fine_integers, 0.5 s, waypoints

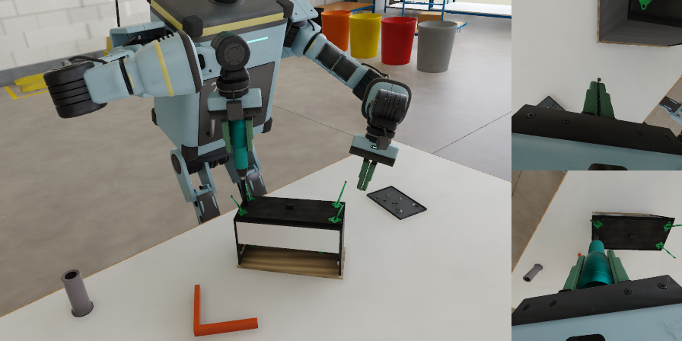R 407 -215 308, 2 -1 -100, 58 81 0, 36. L 519 76 135, -4 -34 -94, -87 -45 20, 2. Base. Camera 1143 -685 716, -72 50 -48, 60 80 -7
40688,-21455,30814,9528,29739,-34,3643,51854,7584,13483,24262,-14300,2013,188,0,0,0

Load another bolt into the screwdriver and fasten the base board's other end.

40671,-21510,30343,9558,29739,-69,0,50433,-1833,18629,20584,-16811,4054,0,-19,-29,-6
